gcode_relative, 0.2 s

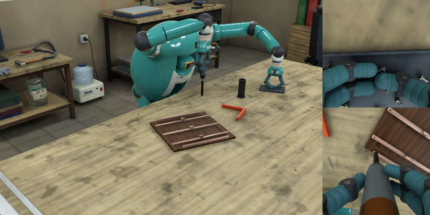R 471 -229 257, 0 0 -100, 22 -98 0, 21, tips 0 -20 145, 12 17 146, -12 19 146. L 525 388 1, 0 0 -100, 93 37 0, 0, tips 0 7 127, 12 -7 129, -12 -7 129. Base. Camera 1552 -1543 813, -66 63 -41, 69 72 -1

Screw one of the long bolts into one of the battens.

T1 G91 G1 X0.0 Y0.0 Z0.0 A0.0 B0.0 C0.0 S6.0
T2 G91 G1 X0.1 Y0.6 Z-0.2
T2 M100 (thumb) 0.0 -1.3 -0.3
T2 M100 (middle) 0.0 1.0 -0.8
